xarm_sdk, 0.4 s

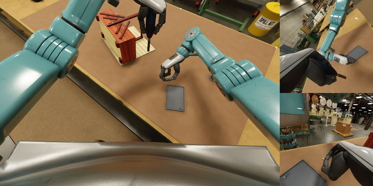R 463 -134 840, -53 -3 -85, -11 99 3, 0, tips 18 41 105, 19 54 107, 7 45 63. L 553 -37 1060, 10 -4 -99, 2 100 -4, 24, tips 19 -17 125, 23 -58 126, 5 -55 125. Base. Camera 128 1 1354, 46 1 -89, 2 -100 0
right.set_servo_cartesian([462.7, -134.2, 840.0, 178.0, -32.2, -172.8])
right.set_gripper_position(0)
right.move_thumb(18.4, 41.2, 105.1)
right.move_index(19.4, 54.2, 106.7)
right.move_middle(6.6, 45.3, 62.6)
left.set_servo_cartesian([552.6, -37.4, 1059.6, -177.7, 5.6, 179.1])
left.set_gripper_position(214)
left.move_thumb(18.7, -17.1, 124.6)
left.move_index(23.4, -57.7, 126.2)
left.move_middle(5.1, -54.7, 125.4)
base.move(0.0, 0.0, 0.0)

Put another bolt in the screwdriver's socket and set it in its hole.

right.set_servo_cartesian([471.0, -120.0, 856.6, 177.8, -39.1, -188.3])
right.move_thumb(18.3, 46.3, 102.3)
right.move_index(19.4, 49.5, 104.1)
right.move_middle(6.6, 45.0, 63.2)
left.set_servo_cartesian([552.4, -37.1, 1060.6, -177.8, 5.6, 179.1])
left.set_gripper_position(83)
left.move_thumb(17.1, -37.1, 120.6)
left.move_index(22.3, -47.6, 122.1)
left.move_middle(5.1, -43.5, 119.2)
base.move(0.1, 0.1, 0.0)
